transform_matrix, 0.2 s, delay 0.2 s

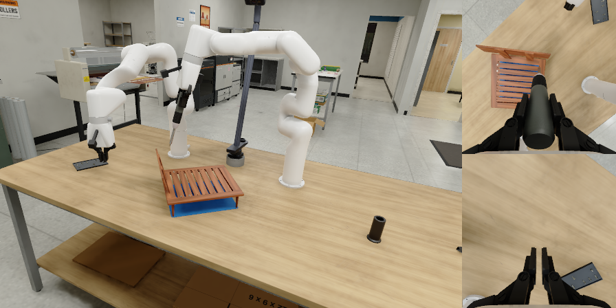R 509 -413 137, 5 4 -100, 46 -89 -1, 8. L 371 -96 403, 15 -22 -96, -66 -75 7, 32. Camera 1315 540 646, -85 -37 -38, -42 91 5
right matrix: 0.885 0.463 0.054 0.509 0.462 -0.886 0.039 -0.413 0.066 -0.010 -0.998 0.137; gripper: 0.008
left matrix: 0.739 -0.657 0.149 0.371 -0.623 -0.751 -0.220 -0.096 0.256 0.069 -0.964 0.403; gripper: 0.032

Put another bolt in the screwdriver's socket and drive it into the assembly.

right matrix: 0.978 -0.199 -0.062 0.482 -0.198 -0.980 0.017 -0.466 -0.064 -0.004 -0.998 0.119; gripper: 0.009
left matrix: 0.840 -0.541 0.042 0.358 -0.539 -0.841 -0.050 -0.106 0.063 0.019 -0.998 0.338; gripper: 0.000
